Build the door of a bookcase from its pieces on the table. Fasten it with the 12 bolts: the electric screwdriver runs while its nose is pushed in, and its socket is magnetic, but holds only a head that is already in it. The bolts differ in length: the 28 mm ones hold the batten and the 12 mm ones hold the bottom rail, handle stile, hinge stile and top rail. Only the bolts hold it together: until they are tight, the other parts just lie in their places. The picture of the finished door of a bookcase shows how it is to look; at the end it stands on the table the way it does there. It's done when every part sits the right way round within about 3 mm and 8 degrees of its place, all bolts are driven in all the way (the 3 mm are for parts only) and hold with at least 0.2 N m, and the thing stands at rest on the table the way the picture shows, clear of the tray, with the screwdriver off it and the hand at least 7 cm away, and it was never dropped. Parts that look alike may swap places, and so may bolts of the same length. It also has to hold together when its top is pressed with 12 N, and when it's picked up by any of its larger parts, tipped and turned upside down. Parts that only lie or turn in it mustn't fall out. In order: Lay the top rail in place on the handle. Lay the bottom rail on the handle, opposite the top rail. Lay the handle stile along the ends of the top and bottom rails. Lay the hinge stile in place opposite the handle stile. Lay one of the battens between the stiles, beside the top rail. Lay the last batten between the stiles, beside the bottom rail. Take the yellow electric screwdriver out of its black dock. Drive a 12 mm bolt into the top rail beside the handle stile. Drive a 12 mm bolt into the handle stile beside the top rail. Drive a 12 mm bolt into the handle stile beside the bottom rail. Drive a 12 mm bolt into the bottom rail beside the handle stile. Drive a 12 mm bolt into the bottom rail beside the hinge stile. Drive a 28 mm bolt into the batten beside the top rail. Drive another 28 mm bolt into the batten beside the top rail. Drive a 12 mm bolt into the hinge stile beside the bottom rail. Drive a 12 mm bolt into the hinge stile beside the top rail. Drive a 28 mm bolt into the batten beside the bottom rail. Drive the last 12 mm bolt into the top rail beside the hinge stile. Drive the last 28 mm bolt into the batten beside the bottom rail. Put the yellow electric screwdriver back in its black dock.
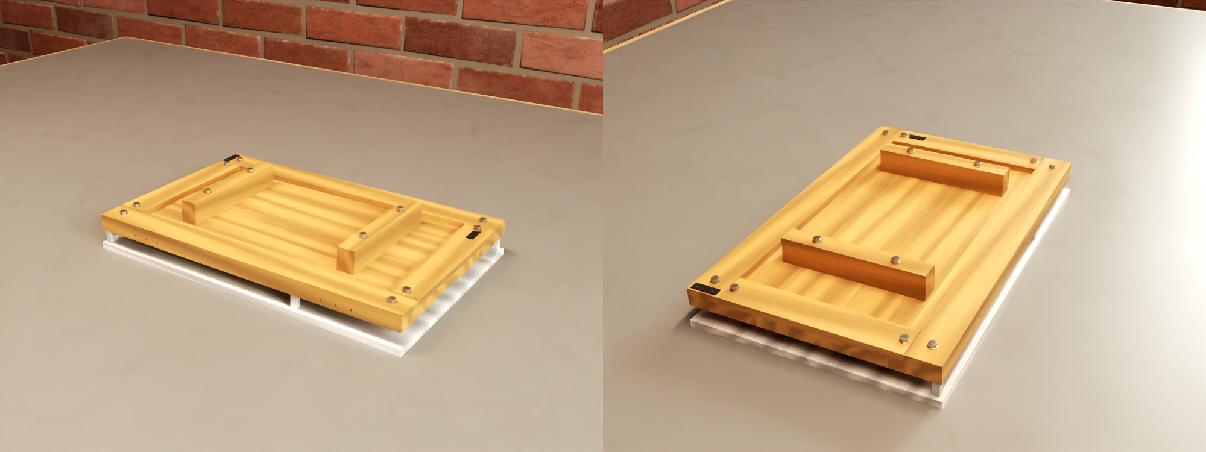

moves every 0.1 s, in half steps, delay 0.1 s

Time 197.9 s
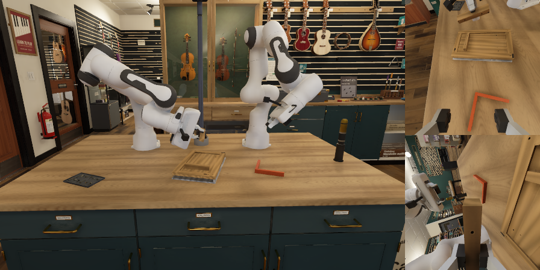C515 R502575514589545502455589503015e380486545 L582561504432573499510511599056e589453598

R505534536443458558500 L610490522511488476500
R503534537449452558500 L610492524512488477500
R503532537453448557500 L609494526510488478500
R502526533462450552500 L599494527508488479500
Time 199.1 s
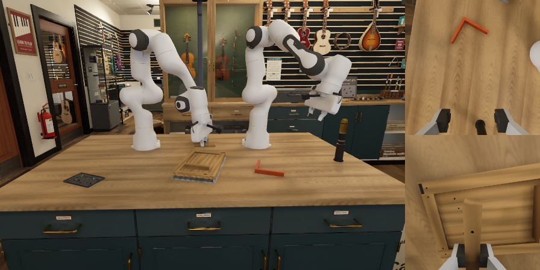C515 R504595532506600500468502405015e435462574 L641555520468595499483495598056e590453605

R498552507499490509500 L609488539505482477500
R499536503 L609488541505484477500
R500522500 L607486540505484475500
R501508497 L600488538503484476500
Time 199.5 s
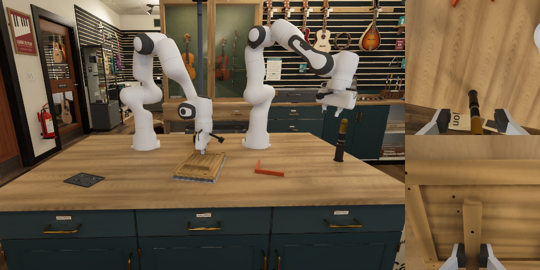C515 R503605534500600500474500403015e440466569 L664552529484599500470495595056e592453604

L591492534502486479500
L577504530501488483500
L559512521500490487500
L533518513501494491500
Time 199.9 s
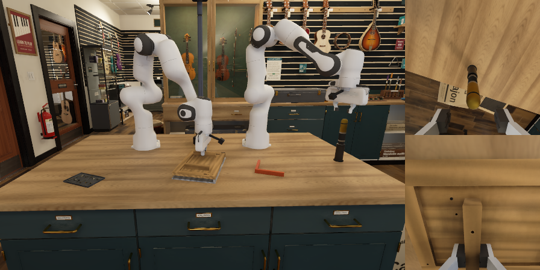C515 R503605533500600500474500403015e440466569 L683552536498600500459499591056e596453602

L512516505
L502512499
hold
hold
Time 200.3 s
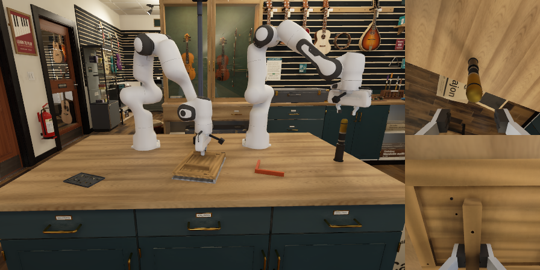C515 R503605533500600500474500403015e440466569 L685555537500600500459500591056e597453601

hold
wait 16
R501502504
R503504516
R506506525
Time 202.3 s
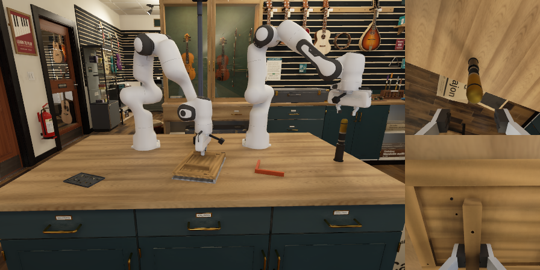C515 R503606534500600500474500403015e441466569 L685555537500600500459500591056e597453601

R508508525
R504510518
R501512510
R501510504
